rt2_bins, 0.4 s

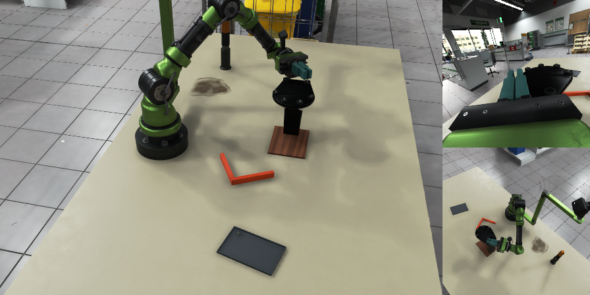R 430 163 225, 55 -83 10, -83 -55 0, 6. Camera 465 -1109 898, -19 77 -61, 97 23 -1

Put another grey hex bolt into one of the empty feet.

0 128 128 127 121 123 130 240
